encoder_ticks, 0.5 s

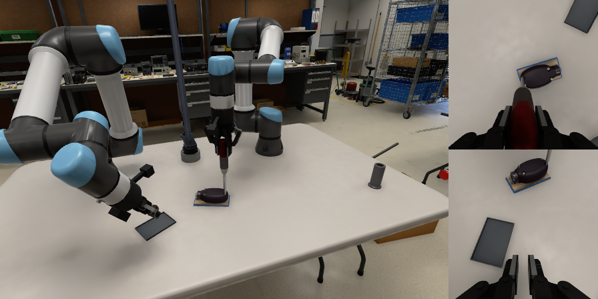R joints -1 20 98 94 66 -138, 555 -199 137, -38 41 -83, 74 67 0, 12. L joints 30 2 106 108 90 -9, 413 60 226, 0 -1 -100, -62 -78 1, 30. Camera 1144 -149 581, -87 25 -43, 30 95 -4
2033,2275,3164,3112,2801,473,12,2388,2067,3259,3279,3067,1950,30

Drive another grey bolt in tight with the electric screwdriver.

2034,2275,3164,3112,2802,474,12,2388,2070,3264,3287,3067,1950,20
